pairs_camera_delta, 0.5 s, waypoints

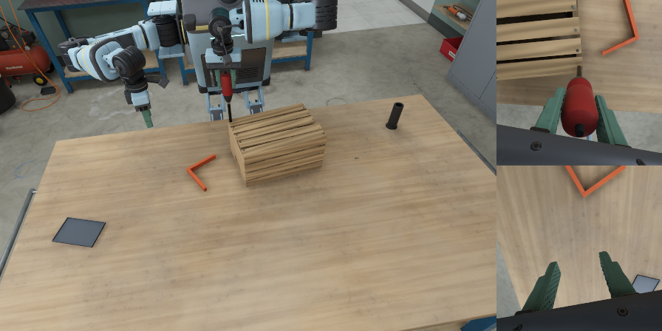R -337 -159 1082, 4 68 73, 30 69 -66, 52. L -74 -279 1101, 5 69 72, -100 2 4, 37. Base. Camera 931, -4 -68 -73

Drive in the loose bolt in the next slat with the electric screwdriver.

R: position x=+0 y=+0 z=+0 | L: position x=+0 y=+2 z=+2 rotation rx=+0.1 ry=+0.1 rz=+0.0 grip=-10 | base forward=+0 left=+1 turn_left=+0.0
